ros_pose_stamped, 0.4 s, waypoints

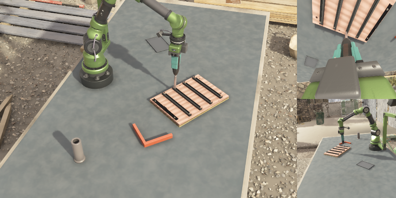R 410 4 171, -2 1 -100, -7 -100 -1, 30. Camera 716 -1380 1203, -23 71 -66, 96 29 -2
pose: {position: {x: 0.4099, y: 0.0044, z: 0.1710}, orientation: {x: -0.999, y: 0.036, z: 0.011, w: 0.004}}
gripper: {position: 0.0297}

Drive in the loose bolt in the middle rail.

pose: {position: {x: 0.4089, y: 0.0044, z: 0.1660}, orientation: {x: -0.999, y: 0.031, z: 0.009, w: 0.005}}
gripper: {position: 0.0004}
